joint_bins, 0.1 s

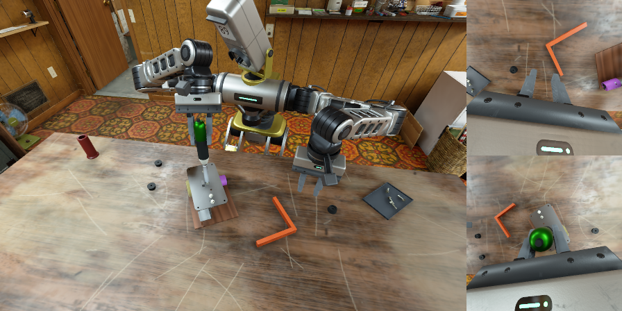R joints 114 18 -73 84 -88 99 -131, 480 -20 275, 40 15 -90, 34 -94 0, 31. L joints 112 51 -90 89 -76 107 40, 459 279 171, 0 0 -100, 0 -100 0, 30. Torso joints 220. Base. Camera 871 215 635, -69 -25 -68, -34 94 -1

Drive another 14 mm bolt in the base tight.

128 127 128 128 128 128 129 1 128 128 128 128 128 128 128 71 128 128 128 128
